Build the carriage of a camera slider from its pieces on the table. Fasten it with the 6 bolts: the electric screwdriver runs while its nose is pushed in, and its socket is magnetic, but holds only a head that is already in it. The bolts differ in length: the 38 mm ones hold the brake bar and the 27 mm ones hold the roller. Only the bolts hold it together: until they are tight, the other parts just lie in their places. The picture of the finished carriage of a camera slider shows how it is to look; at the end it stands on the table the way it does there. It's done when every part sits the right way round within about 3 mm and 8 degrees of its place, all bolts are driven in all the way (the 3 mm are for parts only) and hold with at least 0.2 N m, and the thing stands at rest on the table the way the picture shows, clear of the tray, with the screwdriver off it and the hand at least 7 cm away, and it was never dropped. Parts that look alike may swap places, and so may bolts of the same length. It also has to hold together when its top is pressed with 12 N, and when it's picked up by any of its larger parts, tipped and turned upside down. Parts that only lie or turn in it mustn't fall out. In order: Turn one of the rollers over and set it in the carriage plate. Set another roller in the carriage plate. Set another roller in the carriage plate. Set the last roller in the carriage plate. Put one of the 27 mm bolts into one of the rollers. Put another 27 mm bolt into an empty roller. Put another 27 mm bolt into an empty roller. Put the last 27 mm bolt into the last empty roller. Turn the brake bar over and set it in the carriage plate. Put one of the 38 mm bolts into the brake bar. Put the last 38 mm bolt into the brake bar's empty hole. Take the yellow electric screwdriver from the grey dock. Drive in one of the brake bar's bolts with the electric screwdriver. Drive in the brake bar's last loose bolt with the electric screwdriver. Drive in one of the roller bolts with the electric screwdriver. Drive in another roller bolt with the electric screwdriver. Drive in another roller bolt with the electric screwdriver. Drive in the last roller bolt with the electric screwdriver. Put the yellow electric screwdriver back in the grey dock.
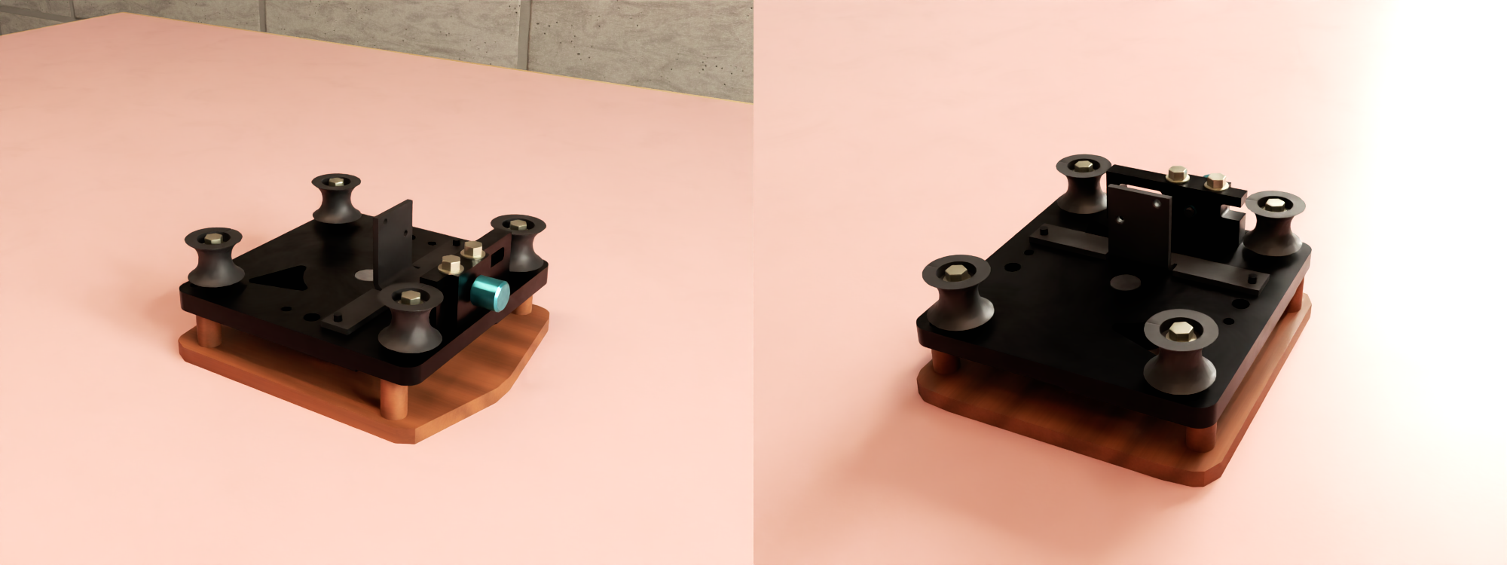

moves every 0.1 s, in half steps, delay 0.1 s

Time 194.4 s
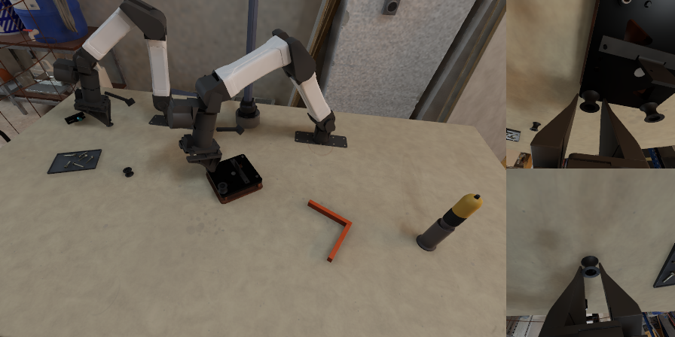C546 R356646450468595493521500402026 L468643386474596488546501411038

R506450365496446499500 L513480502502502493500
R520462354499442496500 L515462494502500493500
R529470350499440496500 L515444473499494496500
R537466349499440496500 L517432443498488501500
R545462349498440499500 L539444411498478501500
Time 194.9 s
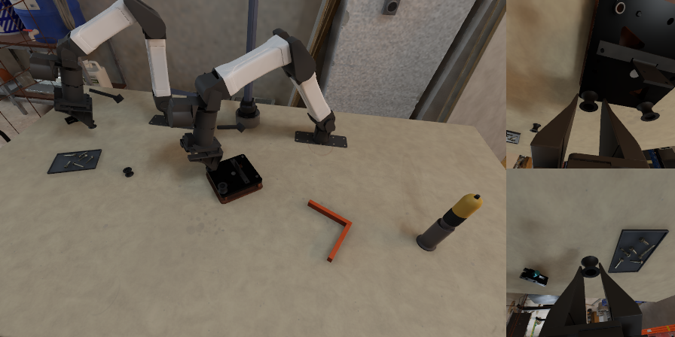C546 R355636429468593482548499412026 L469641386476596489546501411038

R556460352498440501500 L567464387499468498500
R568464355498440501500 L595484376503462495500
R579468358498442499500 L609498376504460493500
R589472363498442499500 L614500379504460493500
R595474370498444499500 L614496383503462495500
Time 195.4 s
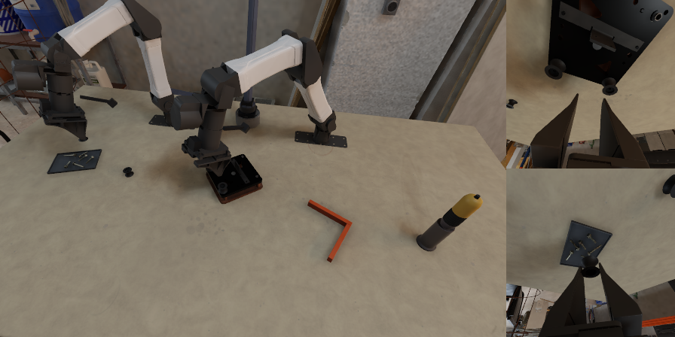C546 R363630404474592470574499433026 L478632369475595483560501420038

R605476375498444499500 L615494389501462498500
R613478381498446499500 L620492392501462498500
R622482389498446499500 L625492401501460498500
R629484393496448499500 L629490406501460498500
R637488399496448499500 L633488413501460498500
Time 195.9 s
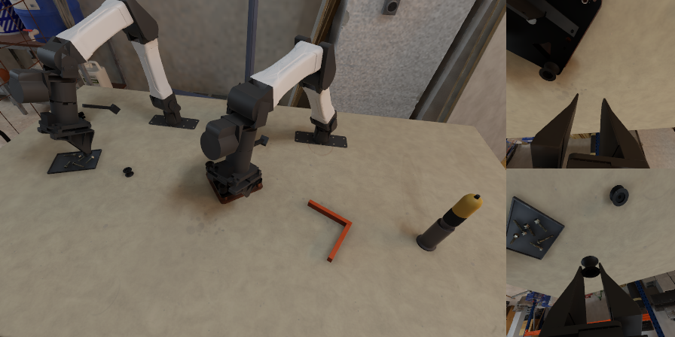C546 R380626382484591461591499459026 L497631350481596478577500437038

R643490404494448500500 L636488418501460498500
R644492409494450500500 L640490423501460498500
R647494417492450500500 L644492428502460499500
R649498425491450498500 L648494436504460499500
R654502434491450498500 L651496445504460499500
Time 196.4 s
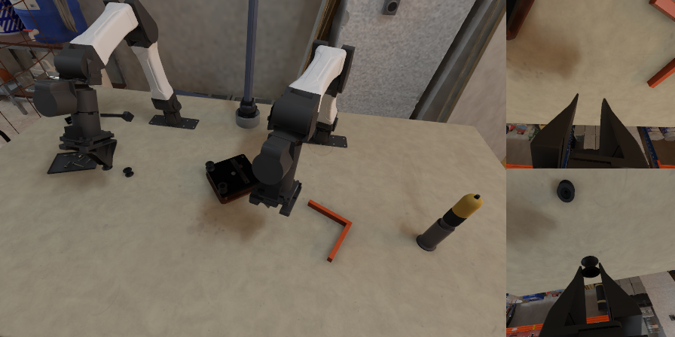C546 R403624368496589455599498487026 L520629336487596473590500457038

R660504440491452498500 L649498454504462499500
R664506447491452498500 L644500464504464499500
R666506455491452497500 L628502473504468499500
R669508465491452497500 L608502478504474499500
R670508475491454497500 L585502483504480499500
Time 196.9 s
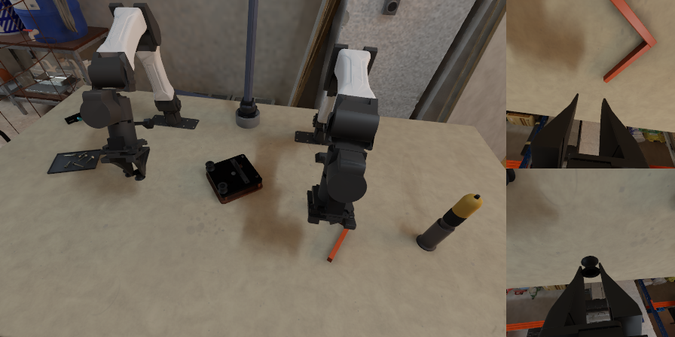C546 R429626360508589454599498514026 L545627327494595471598500479038

R673508484491454497500 L561502488504486499500
R676508494493454496500 L538506493
R675506500493454496500
R674506509492456494500
R672508518492456494500
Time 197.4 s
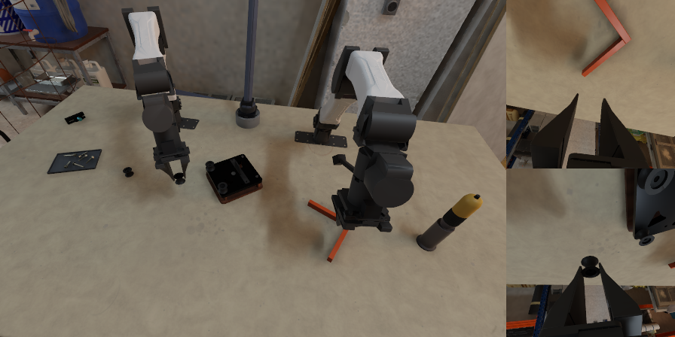C546 R456628360521588457592497539026 L556626325497595470599499489038

R669510527492456494500
R667510536494456493500
R665510543494456493500
R662508548494458493500
R657506552491460492500
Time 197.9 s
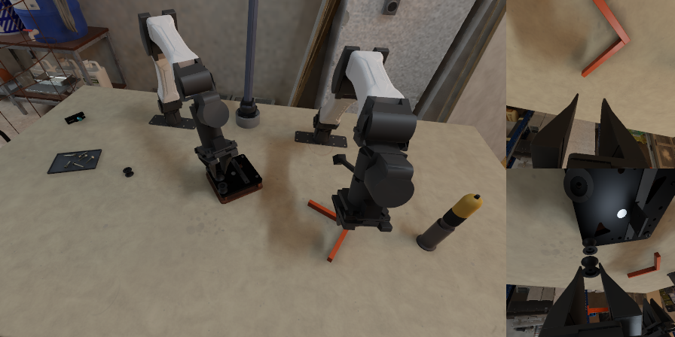C546 R483630367532587461580497559026 L557626325497595470599499489038

R644512551491464492500
R614534548496470495500
R579556543499476498500
R546564530502486499500
R521566521505492503500
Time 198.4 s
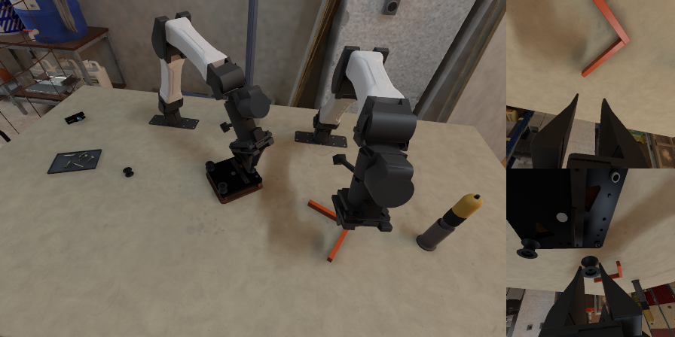C546 R504632377541585467567497574026 L557626325497595470599499489038

hold
R502546508505496503500
hold
hold
hold
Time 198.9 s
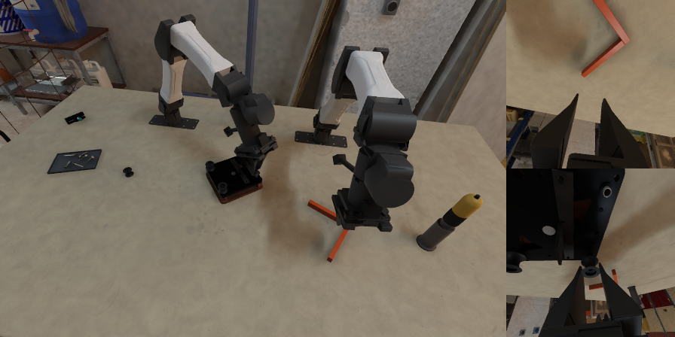C546 R506638379541586469565497576026 L557626325497595470599499489038

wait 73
R503520503502498501500
R502524501502500501500
R502526499502502501500
R502530499502504499500
R500534500
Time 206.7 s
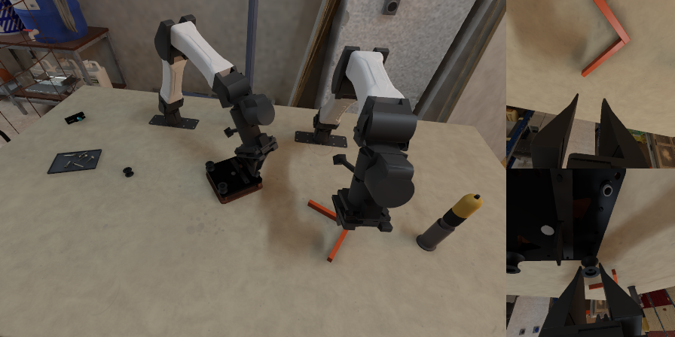C546 R506638379541586468565497576026 L557626325497595470599499489038

R501538502504504501500
R499538502
R501536502
R502534501504502501500
R505526496502502501500
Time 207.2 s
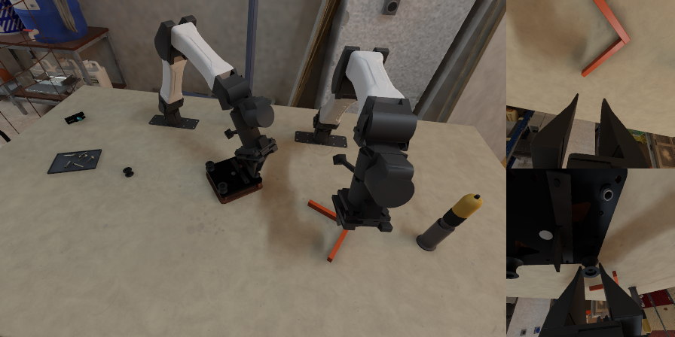C546 R506640379541585468566496575026 L557626325497595470599499489038

R510516493502502499500
R512514490
hold
hold
R512516492505502503500
R510518493509502508500
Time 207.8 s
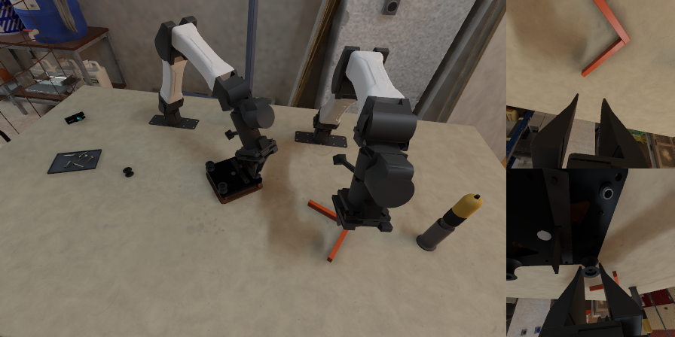C546 R506640379541585468566496575026 L557626325497595470599499489038

R510518493515500514500
R507514496520500519500
R505516496523500522500
R505514496523500522500
R503514497521500521500
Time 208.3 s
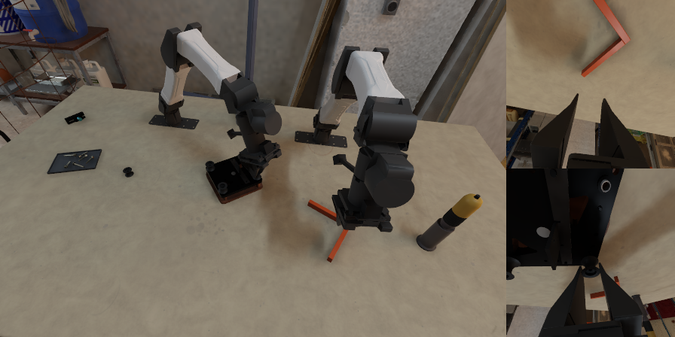C546 R507641378534591475567495574026 L557626325497595470599499489038

hold
hold
hold
hold
hold
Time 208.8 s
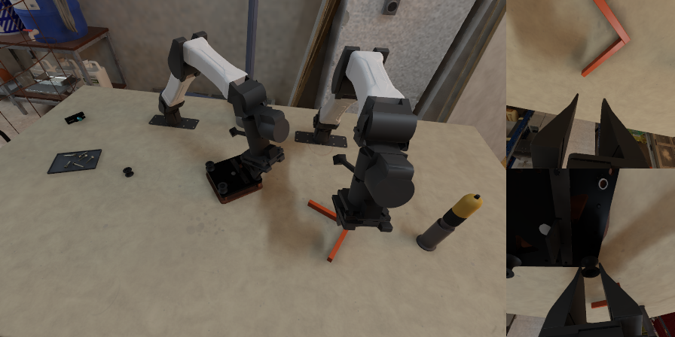C546 R507641378528594481567495574026 L557625325497595470599499489038

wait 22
R504504499500500500500
R504496499499500498515
R504494499499500498512
hold
hold
hold
R497496505501500502500
R493496511503498503500
R490488509506500505500
R486474502504500505500
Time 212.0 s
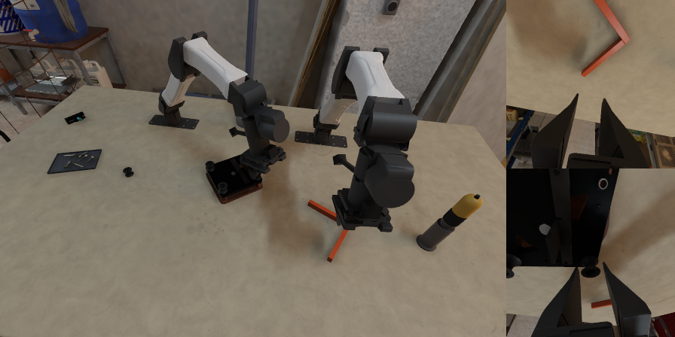C546 R507641378528594481567495574038 L557625325497595470599499489038

R478438483496504501500
R470404461488510493500
R438410445485518492500
R396432437488526495504
R359448433491534498500
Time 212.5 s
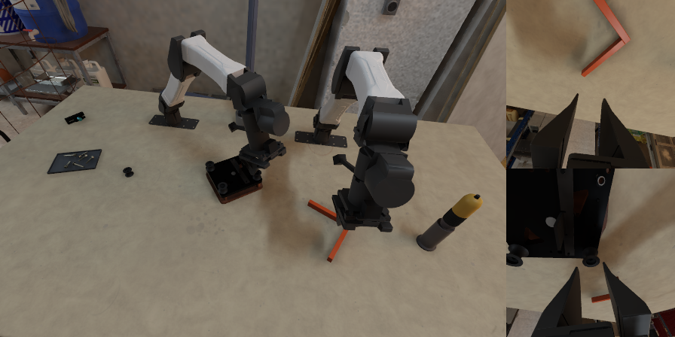C546 R505635376528594480568495573038 L557625325497595470599499489038

R339464435494538502500
R335480442495540504497
R339490448495538504500
R341494457494538502500
R341490463492538500500
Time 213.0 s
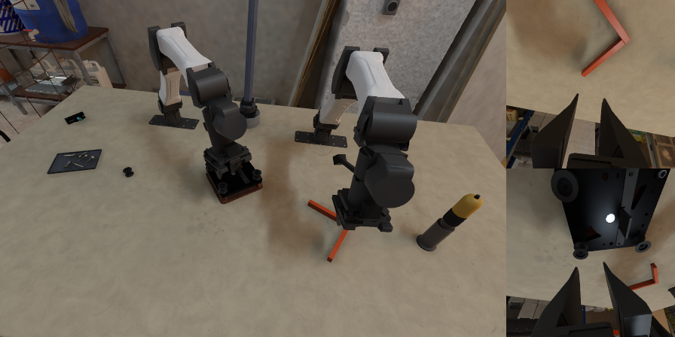C546 R481631366522594474582496557039 L557625325497595470599499489038

R340486472490540501500
R338484481490540501500
R337486492490540501505
R338492504490540503503
R339496514490542503500
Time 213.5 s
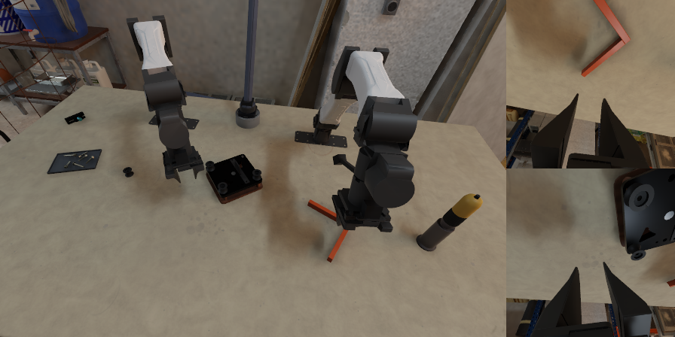C546 R454632363515594470593497537041 L557625325497595470599499489038

R342500524490542503500
R344504531490542503500
R345506540490544503500
R348512551491544505500
R351516561493546504504
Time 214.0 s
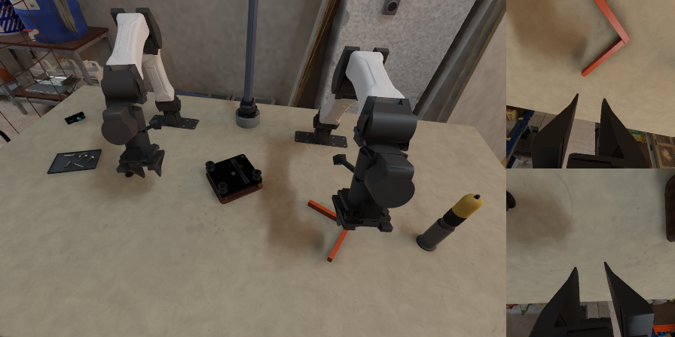C546 R428633368506594467599498513042 L557625325497595470599499489038

R360516569491546505500
R369518572491544505500
R391522568491538505500
R414530561493532506500
R443542548499522504500
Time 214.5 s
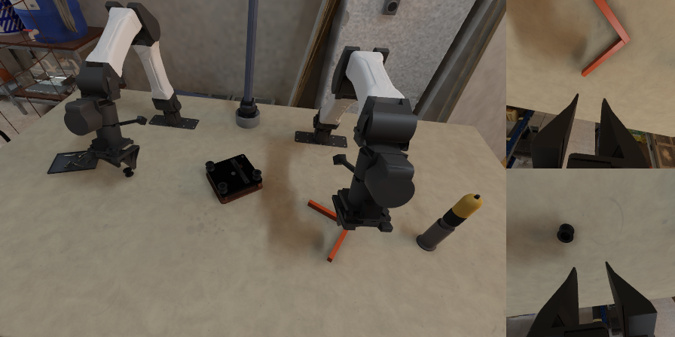C546 R405637380496594467599499486046 L557625325497595470599499489038

R468552534503512503503
R483544522504506501500
R490530509502502501494
hold
hold
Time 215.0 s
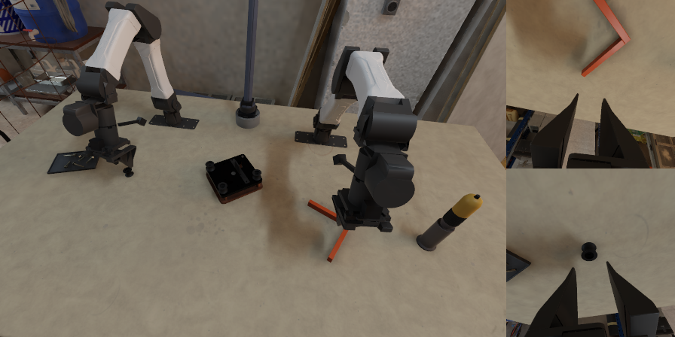C546 R399644387493595470597500478045 L557625325497595470599499489038

hold
hold
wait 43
R496522501500502500500
R498536499497504497500
R500548500
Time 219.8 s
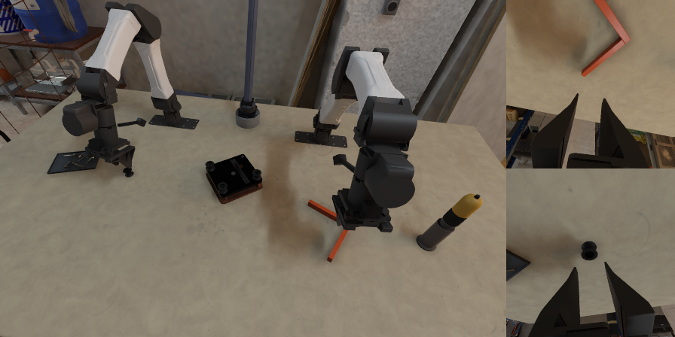C546 R399644387493595469597500478043 L557625325497595470599499489038

R501558504
R502558506
R502552506501504496500
R501542502
hold
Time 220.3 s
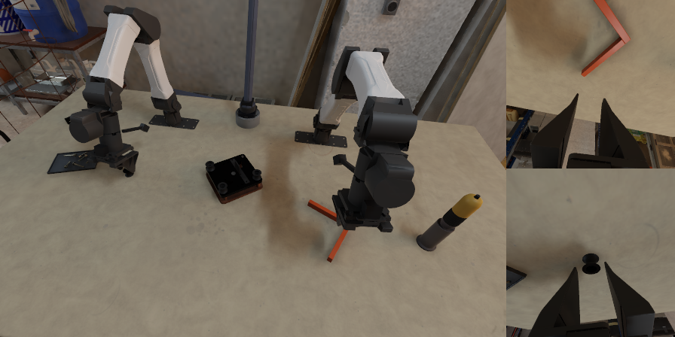C546 R399651388493595469597499477043 L557625325497595470599499489038

hold
hold
hold
hold
hold
hold
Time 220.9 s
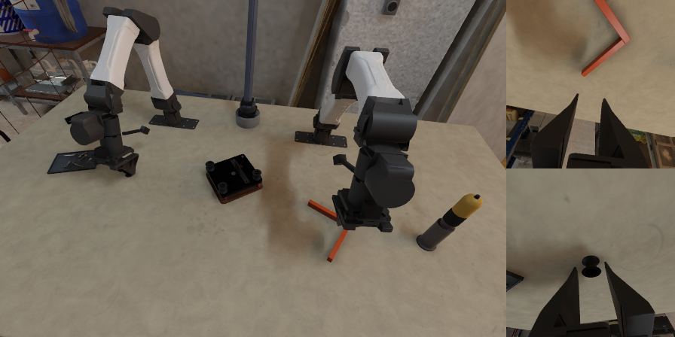C546 R399653388493595468597499477043 L557625325497595470599499489038

R502514506
hold
hold
hold
hold
hold
hold
hold
hold
hold
hold
hold
hold
R504514505503502495460
R504514505503502495460
R501514504501502498461
hold
hold
hold
hold
hold
hold
hold
hold
hold
hold
hold
hold
hold
hold
R502512506503502497500
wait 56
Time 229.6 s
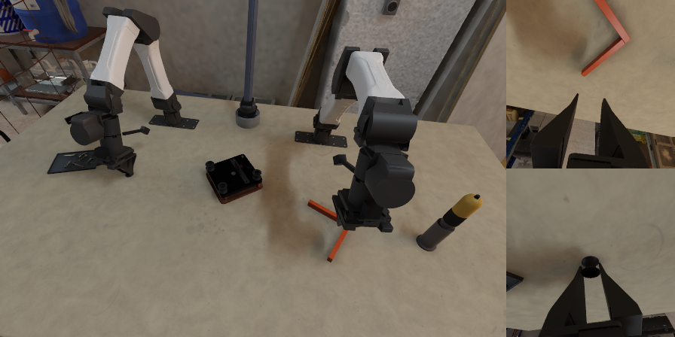C546 R399653387493594468597499476026 L557625325497595470599499489038

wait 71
R502508506
R506482507
R510454505502498499500
R521426494498494501500
R537400479494486500500
R569390459486472502500
R606396450484458501500
R633416457487450500500
